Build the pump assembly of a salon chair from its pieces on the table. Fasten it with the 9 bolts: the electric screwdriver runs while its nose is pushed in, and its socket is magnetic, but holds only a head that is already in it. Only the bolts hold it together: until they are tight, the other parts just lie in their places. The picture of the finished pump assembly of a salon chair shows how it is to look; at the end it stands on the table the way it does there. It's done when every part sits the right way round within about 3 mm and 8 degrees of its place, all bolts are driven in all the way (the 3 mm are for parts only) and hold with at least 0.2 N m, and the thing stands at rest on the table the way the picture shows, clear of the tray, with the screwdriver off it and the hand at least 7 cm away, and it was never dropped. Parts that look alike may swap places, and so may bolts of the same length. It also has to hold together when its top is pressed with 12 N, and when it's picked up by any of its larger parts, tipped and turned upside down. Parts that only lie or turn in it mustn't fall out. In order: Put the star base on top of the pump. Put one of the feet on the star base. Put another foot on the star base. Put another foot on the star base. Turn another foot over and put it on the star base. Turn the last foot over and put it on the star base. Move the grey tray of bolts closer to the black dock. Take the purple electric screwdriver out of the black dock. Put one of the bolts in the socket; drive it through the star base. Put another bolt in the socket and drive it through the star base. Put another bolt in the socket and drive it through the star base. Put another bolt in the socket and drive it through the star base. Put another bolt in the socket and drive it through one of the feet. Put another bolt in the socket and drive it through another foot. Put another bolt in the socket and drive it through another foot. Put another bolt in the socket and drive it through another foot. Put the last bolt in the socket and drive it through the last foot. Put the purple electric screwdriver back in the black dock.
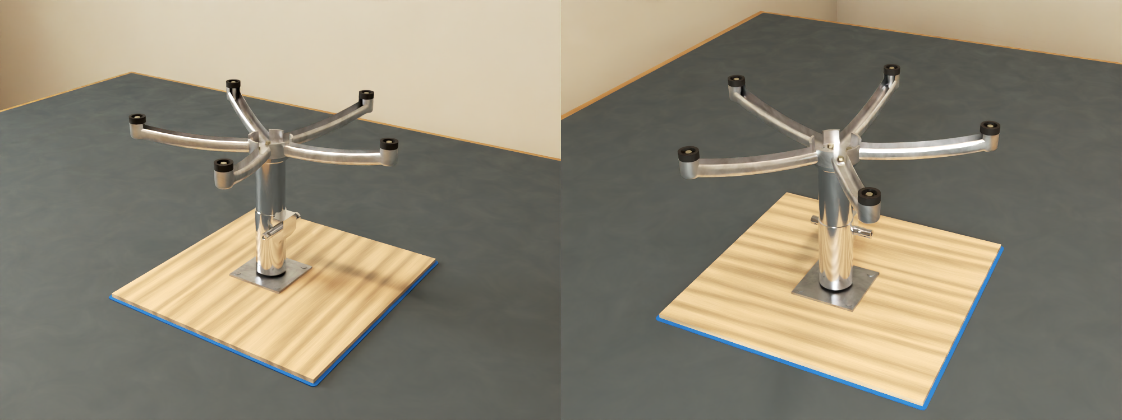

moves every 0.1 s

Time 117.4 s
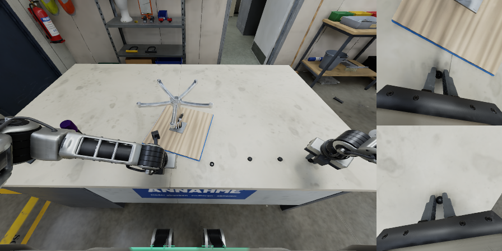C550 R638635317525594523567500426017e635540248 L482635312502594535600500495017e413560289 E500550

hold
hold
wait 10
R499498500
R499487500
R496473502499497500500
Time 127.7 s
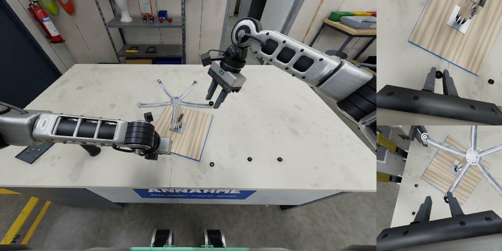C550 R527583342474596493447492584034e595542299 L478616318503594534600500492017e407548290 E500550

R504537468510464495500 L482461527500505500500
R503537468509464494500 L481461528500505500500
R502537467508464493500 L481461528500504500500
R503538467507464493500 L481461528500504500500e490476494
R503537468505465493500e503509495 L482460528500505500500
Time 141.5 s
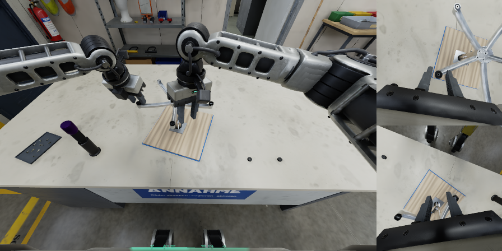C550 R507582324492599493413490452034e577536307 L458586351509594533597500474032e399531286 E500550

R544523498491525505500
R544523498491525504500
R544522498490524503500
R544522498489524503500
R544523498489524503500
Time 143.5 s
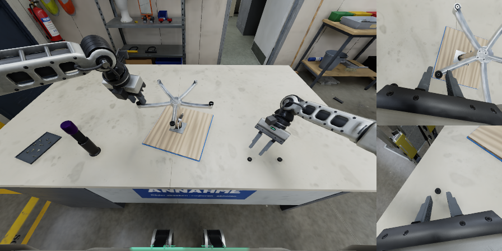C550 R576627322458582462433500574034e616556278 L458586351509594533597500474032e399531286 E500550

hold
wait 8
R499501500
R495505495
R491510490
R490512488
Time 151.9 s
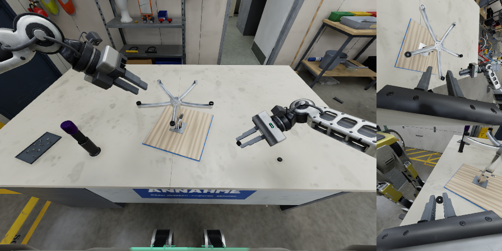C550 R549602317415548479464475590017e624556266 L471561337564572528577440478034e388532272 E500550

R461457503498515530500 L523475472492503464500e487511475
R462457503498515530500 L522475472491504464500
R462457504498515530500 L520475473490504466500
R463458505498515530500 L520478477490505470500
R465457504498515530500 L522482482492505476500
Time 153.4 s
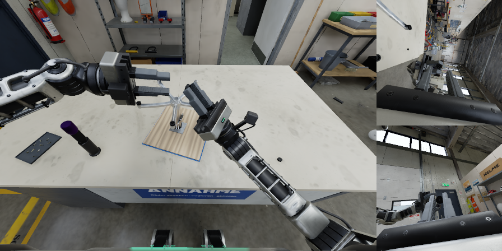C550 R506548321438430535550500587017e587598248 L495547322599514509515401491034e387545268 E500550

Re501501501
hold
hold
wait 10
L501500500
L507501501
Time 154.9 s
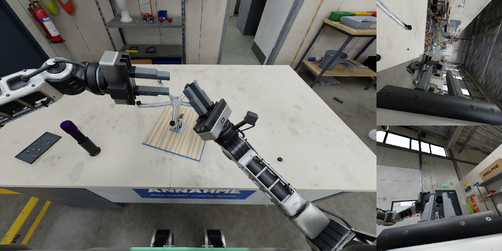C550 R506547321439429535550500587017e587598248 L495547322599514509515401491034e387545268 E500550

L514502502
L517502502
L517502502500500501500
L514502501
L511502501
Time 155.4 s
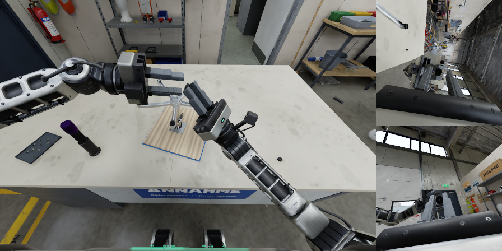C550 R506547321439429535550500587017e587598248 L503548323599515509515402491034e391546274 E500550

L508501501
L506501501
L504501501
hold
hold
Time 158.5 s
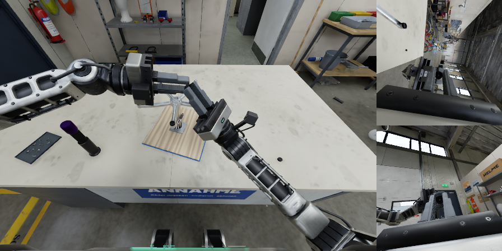C550 R506547321439429535550500587017e587598248 L506548323599515509515402491017e393546276 E500550

hold
hold
hold
R501502499
R507509496
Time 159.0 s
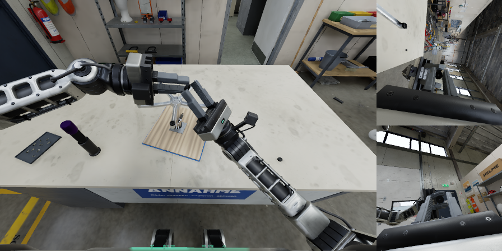C550 R506548320439429535550500587034e587598248 L506548323599515509515402491017e393546276 E500550

R516518492500500499500
R527526491500498494500
R534531492501495488500 L498500500
R538531497501492481500 L490500504501499502500
R540530501501490476500 L484502510504497506500
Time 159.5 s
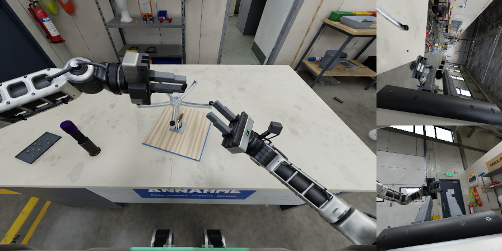C550 R523563317421445529541489591034e606589243 L503548325598517511518402490017e392546275 E500550

R541529503502489474500e551450514 L492509525508494513500
R541529502502488474500 L504516539512491520500e511466523
R543529503502488474500 L510518546513490524500
R543530502502488474500 L510518547513491526500
R543530502502488473500 L509518547513492527500
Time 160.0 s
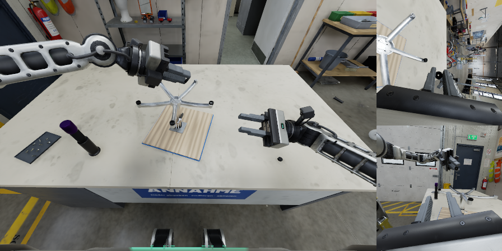C550 R547579319401490507509472596034e626565250 L506557346581549532557422475017e399528287 E500550

R544531503502488473500 L509519548513492528500
R545530503502488474500 L508518548512493528500
R546530502502487475500 L508517548510494529500
R547530502502487474500 L508517547508495529500
R547530502502486474500 L508517546507496529500
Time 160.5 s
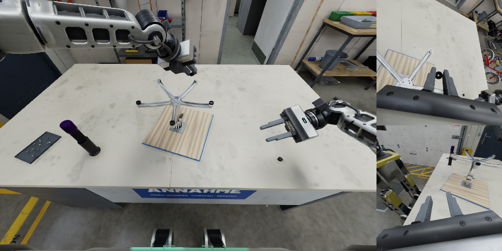C550 R573596320409539484472473592034e627557258 L510566373542575550590468472017e426513301 E500550

R547530502502486475500e493492523 L507515541506497527500
R548530503501486475500 L507514534505497524500
R549529503501486474500 L505516523503498517500
R548529503502485475500 L503519513501499509500
R541528503502486478500 L501517505500500504500
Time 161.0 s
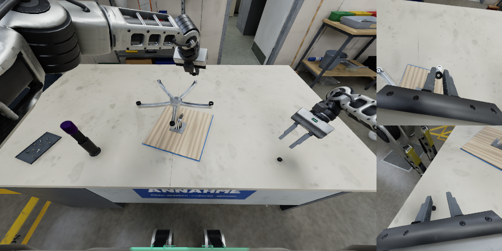C550 R600612322443575466441492580034e622554270 L512576386515582556597500475017e452517306 E500550

R533528503501489483500 L501513500
R520528502501493489500 L501507499
R507527501
R500522500
R499515500500499499500
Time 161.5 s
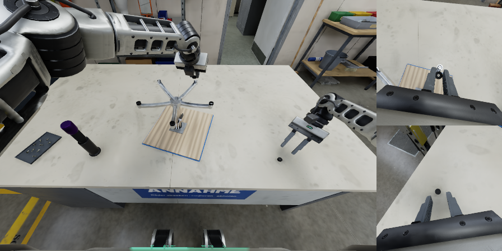C550 R608625322457582462434500575034e617557276 L512578386515582555597500474017e453518307 E500550

R499508500
hold
hold
hold
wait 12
R498502498 L501502502
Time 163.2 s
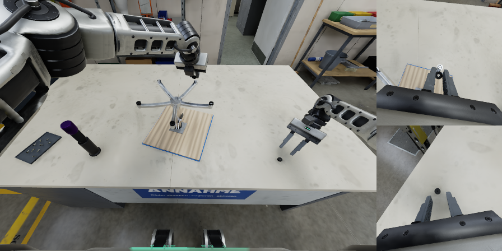C550 R608627322458582462433501575034e616557277 L512578386515582555597500474017e453518307 E500550

R494507493 L503506507
R491511489 L504509512
R490512488 L505509513
R492511490 L504509510
R495510493 L503508506
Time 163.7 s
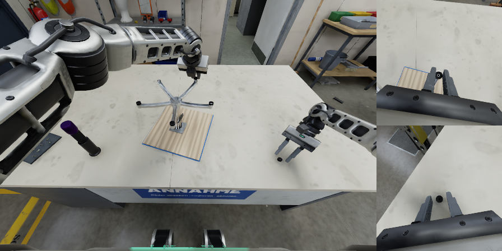C550 R603632317458582462433501574034e619559272 L514583392515582555597500474017e460525307 E500550

R498509496 L501507503
R499508499 L500506501
R500507500 L500505500
hold
hold
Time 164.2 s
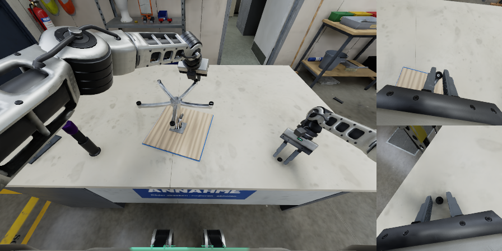C550 R603635316458582462433500574034e618561272 L515585392515582555597500474017e462527307 E500550

R500501499500500500466 L501500500500500500515
hold
hold
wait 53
L500499500
R500492500 L500491500
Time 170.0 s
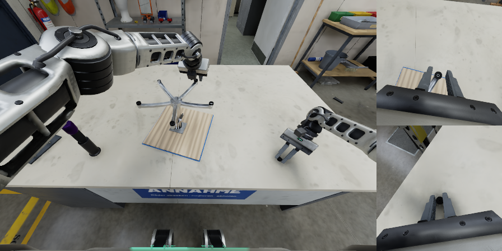C550 R603635316457582462433500575017e618561272 L515585392515582555597500474032e462527307 E500550

R499480499500500501500 L499480500500500500505
R490467500500501505500 L496472494500502496500
R478460500500502511500 L493468484500504489497
R467461501500502516500 L488473474500506483500
R461466500500503520500 L485483466500508478500
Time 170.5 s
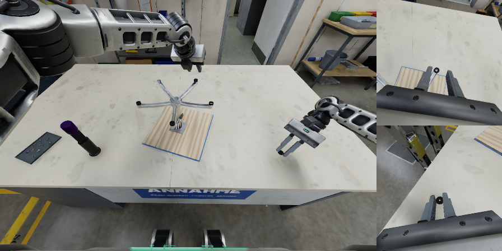C550 R594619316445575463436490576017e623556267 L512571386529578555594486469034e444517306 E500550

R458468501500503522500 L484488461499510475500
R456467502501504524500 L484488458499511474500
R454467502501504524500 L483488456498512473500
R455466502501505524500 L482488455497512473500
R455466503502506524500 L481486456497512473500
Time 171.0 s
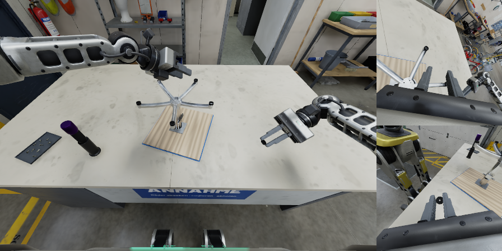C550 R570600316416545469451464580017e624559264 L503564363572554543569445453034e407527293 E500550

R456466503502506523500e500507494 L481485456497513473500
R456466502503506523500 L479485456496514474500
R456466502503507523500 L478485455496514474500
R457466503503508523500 L478485455497514475500
R458466503503508523500 L478486456496515476500
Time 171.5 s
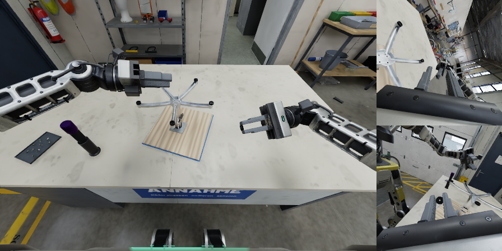C550 R545581318402506482482445582017e622565260 L491556338597515519523419446034e392551272 E500550

R458466503503508523500 L483486460496514477500
R459466503502509522500 L491486466497512480500
R460466503502510522500e481525498 L503489476498509486500
R461467503503510522500 L516494488
R463469503503510520500 L520497496500502498500e507503509
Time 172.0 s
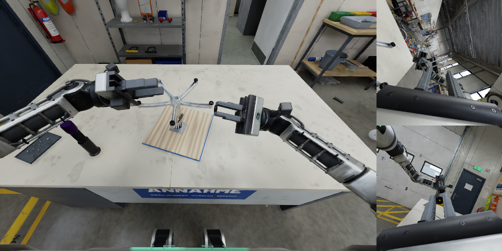C550 R523562319407464498520442579017e612579259 L490549323599486501489415449034e391560265 E500550

R465470502502510518500 L516498499
R469474501501509516500 L509500500
R476480501501507513500
R482485501501505510500
R488489501501504507500
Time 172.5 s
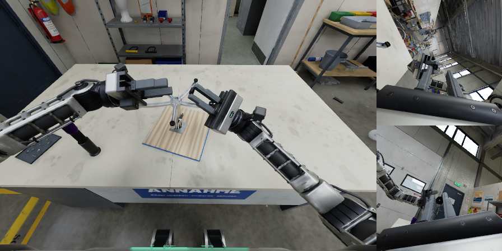C550 R507549320421440509547449572017e594592258 L494549323599486500488415449034e393560268 E500550

R493493500500503504500
hold
hold
hold
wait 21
L501499500
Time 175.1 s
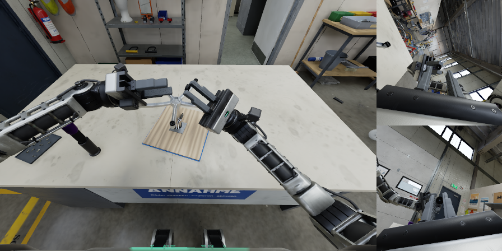C550 R506547320423437511551451571017e591594257 L494549323599486500488415449034e393560268 E500550

L507499500
L514499500
L517498500499500500500
L516498500
L514499499
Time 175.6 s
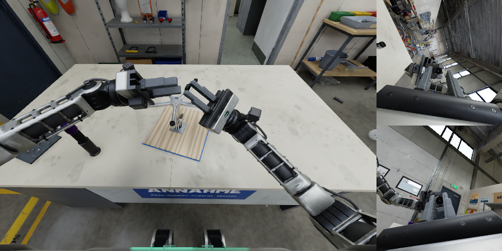C550 R506547320423437511551451571017e591594257 L501548323599486500488414450034e396562271 E500550

L511499499
L509499500
L507499500
L504499500
hold
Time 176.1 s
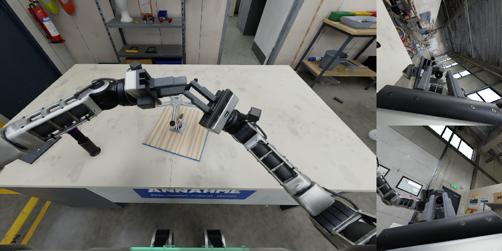C550 R506547320423437511551451571017e591594257 L506548323599486500488414450034e398562274 E500550

hold
L500500500500500500466
hold
hold
hold
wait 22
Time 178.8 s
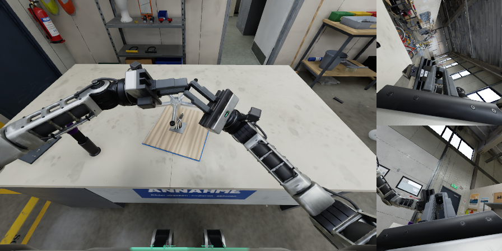C550 R506547320423437511551451571017e591594257 L506548323599486500488414450017e398562274 E500550

R500500500500500500517
hold
hold
hold
R504504500
R513512498
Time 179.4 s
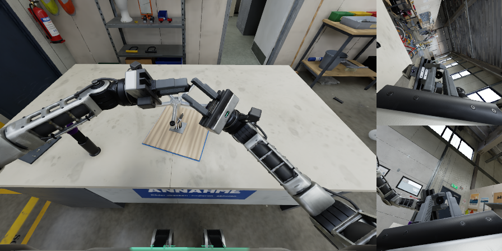C550 R506548320423437511551451571034e592594257 L506548323599486500488414450017e398562274 E500550

R525518497499499498500
R536521496497497493500
R543519496494495486500e550471490 L495501501500500501500
R546514496490493480500 L484503504501499502500
R547510497487492476500 L477507514503496507500
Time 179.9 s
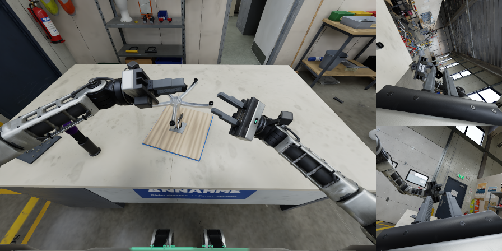C550 R526558318411455511535449579034e612581250 L502548323599487501490415449017e397561272 E500550

R547510497486493475500 L477514530505491516500
R548511497486495474500 L479518543508487524500
R550511498486496474500 L479518548509486527500
R551511498486497474500 L478518549508487528500
R551511497485498474500 L478518549508488528500
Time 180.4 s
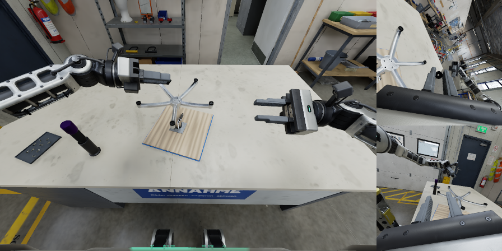C550 R553564317400505507505463593034e633550246 L490557345593527523536428441017e393545277 E500550

R551511496485500474500 L479517548508489529500
R552511496486501474500 L477517548507490530500
R551511496487502475500 L476517547506491530500
R548510497488503477500 L476518546506492530500e524472524
R543508497490503479500e501492499 L477516544505492529500
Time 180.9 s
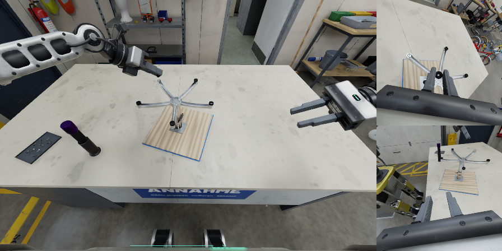C550 R582570315415552503496489599034e636535242 L477568372560567543576468444017e402531289 E500550

R536507497492503482500 L478515541504493528500e532480523
R527506498494502487500e500502501 L482516533502495523500
R519502500496502491500 L489515522501497515500
R511502500498501494500 L494519511500499509500
L498519503
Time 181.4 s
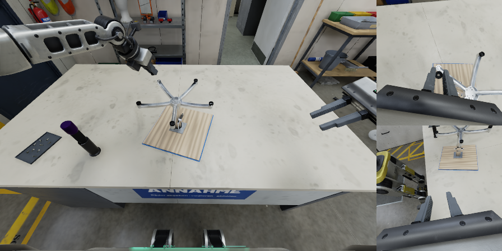C550 R596572314429571500500500600034e636533242 L468576387529582550587500450017e415524298 E500550

R501501500 L501511500
R500500499500500500500 L501505499
hold
hold
hold
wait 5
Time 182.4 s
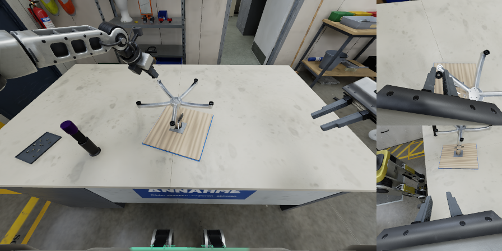C550 R596572314429571500499500600034e636533242 L469579387529582549586500450017e416526298 E500550

L504504504
L507508509
R500500501 L509510510
L507508509
L505508506
